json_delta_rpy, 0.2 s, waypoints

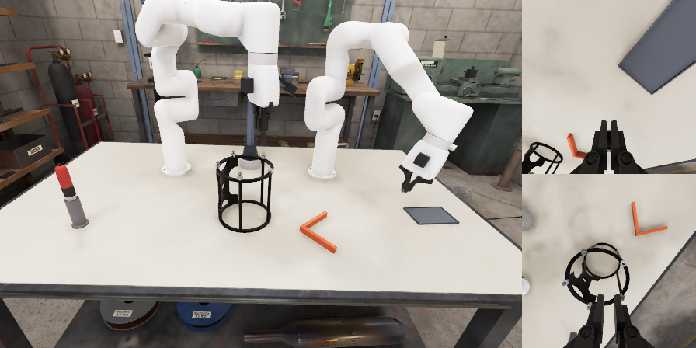R 406 44 340, 0 0 -100, 87 49 0, 13. L 369 542 125, 1 -28 -96, 72 67 -19, 4. Camera 1145 40 559, -89 1 -46, 0 100 3

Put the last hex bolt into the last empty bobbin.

{"right": {"position": {"x": 17.2, "y": -2.8, "z": 12.0}, "rotation": {"roll": 0.1, "pitch": -0.1, "yaw": 0.4}}, "left": {"position": {"x": 7.5, "y": -46.2, "z": 19.4}, "rotation": {"roll": -7.3, "pitch": -1.8, "yaw": -4.4}, "grip": 0.06}}
